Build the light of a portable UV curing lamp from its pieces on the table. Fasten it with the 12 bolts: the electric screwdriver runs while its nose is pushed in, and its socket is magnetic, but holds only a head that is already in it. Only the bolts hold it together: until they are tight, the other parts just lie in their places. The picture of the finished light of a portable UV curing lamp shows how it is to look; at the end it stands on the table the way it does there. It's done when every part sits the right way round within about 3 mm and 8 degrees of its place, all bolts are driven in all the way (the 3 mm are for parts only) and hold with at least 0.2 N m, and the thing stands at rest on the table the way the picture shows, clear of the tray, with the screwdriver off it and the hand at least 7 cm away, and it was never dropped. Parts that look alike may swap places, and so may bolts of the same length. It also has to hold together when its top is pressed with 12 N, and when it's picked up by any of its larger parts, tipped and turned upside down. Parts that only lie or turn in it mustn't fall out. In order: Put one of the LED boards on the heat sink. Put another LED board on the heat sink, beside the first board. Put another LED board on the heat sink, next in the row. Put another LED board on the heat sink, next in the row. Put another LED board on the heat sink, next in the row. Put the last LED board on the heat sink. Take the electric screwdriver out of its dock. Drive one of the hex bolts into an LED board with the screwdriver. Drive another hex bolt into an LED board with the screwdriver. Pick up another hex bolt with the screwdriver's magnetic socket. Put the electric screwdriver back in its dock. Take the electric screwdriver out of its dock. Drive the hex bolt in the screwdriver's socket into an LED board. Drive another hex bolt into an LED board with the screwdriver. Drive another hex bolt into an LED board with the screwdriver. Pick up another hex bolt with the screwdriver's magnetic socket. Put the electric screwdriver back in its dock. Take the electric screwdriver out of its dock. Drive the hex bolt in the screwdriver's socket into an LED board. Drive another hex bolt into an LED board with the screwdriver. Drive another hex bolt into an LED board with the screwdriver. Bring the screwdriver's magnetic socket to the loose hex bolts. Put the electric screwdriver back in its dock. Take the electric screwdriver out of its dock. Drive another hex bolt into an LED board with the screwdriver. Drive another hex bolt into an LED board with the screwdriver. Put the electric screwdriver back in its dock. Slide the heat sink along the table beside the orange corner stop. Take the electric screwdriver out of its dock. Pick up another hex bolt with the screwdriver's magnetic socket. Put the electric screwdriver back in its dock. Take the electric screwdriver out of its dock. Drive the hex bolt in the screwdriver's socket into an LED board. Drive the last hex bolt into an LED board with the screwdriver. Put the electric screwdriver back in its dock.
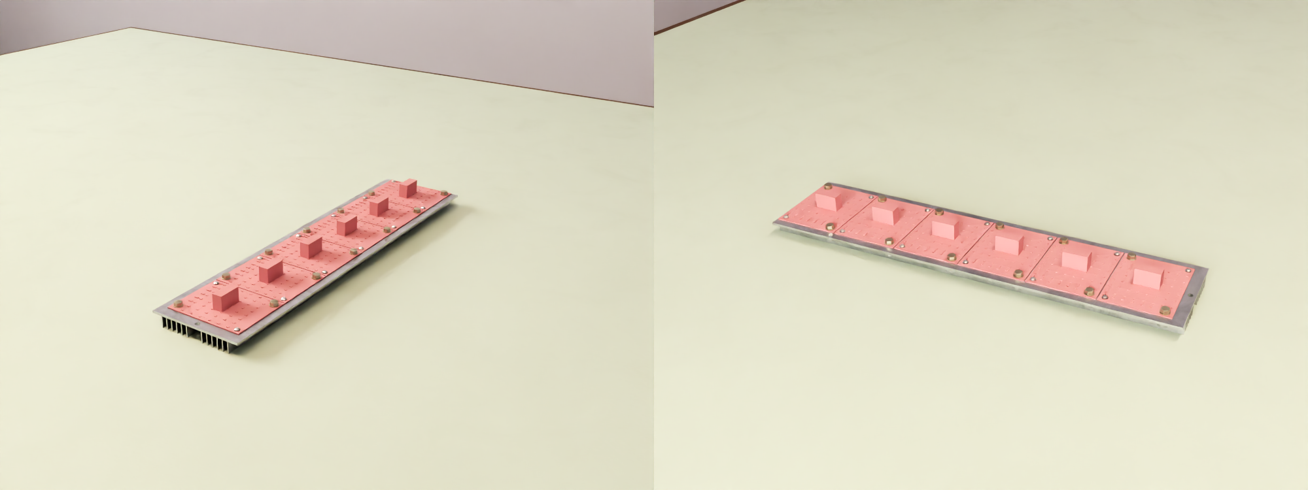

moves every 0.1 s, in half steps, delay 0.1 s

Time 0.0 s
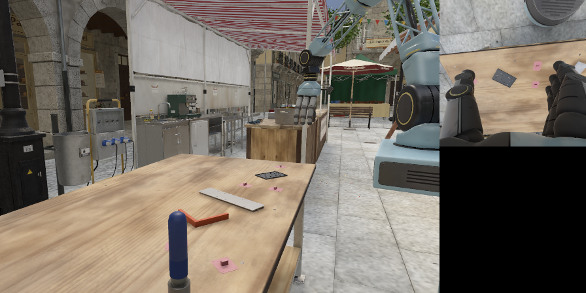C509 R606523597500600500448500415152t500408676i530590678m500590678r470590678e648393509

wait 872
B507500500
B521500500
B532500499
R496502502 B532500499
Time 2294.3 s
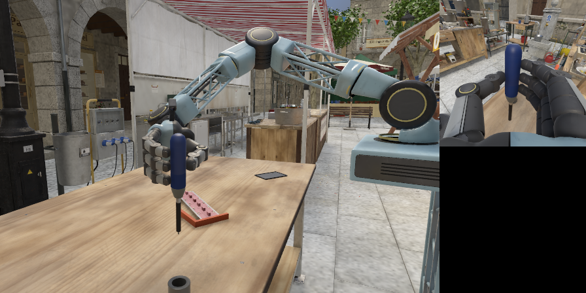C509 R478531393526519405404501474025t500474675i530522678m500522678r470522678e536457521

R500506416483478493500e442568431
R503508426484480495500
R505510441489486495500
R504514462493492496500
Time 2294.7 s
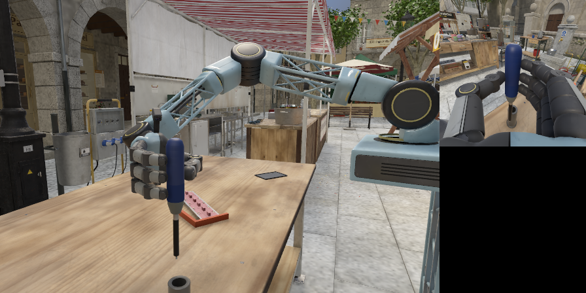C509 R479532375543506410410500457025t500474675i530522678m500522678r470522678e523472507

R504510479495496497500
hold
R501500498
hold
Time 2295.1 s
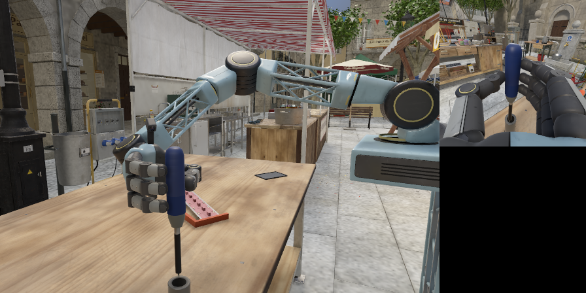C509 R479535369547501412412501453025t500474675i530522678m500522678r470522678e520479501

hold
R500498500
hold
hold
Ri500485494
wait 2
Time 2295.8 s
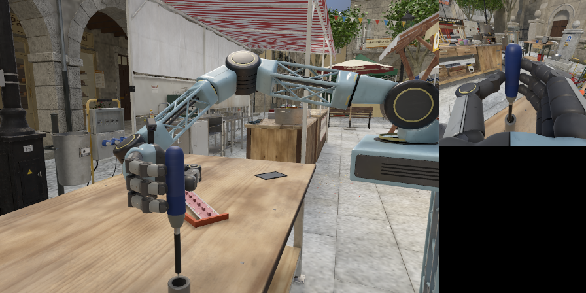C509 R479535369547501412412501453025t500474675i530522678m500522678r470522678e520478502

Ri500486495
hold
hold
hold
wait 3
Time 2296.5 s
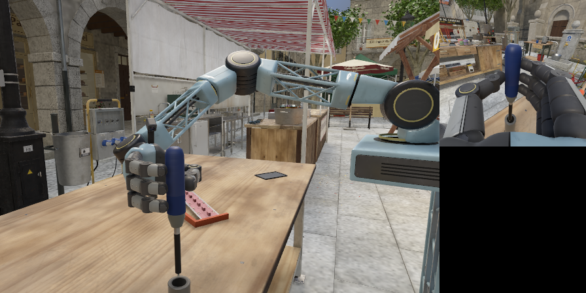C509 R479535369547501412412501453025t500474675i530522677m500522678r470522678e520478502

hold
hold
hold
hold
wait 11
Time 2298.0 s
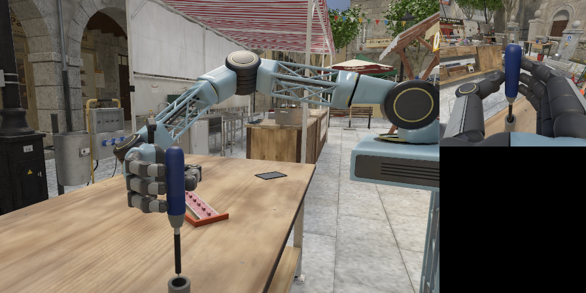C509 R479535369547501412412501453025t500474675i530522677m500522678r470522678e520478502

hold
R501500498
R502506494
R505518489
R508534488
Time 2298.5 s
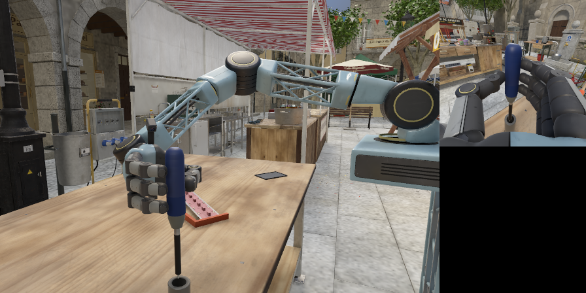C509 R479535369547501412412501453025t500474675i530522677m500522678r470522678e520479501

R507556493
R504570498
R498574499
R497566498
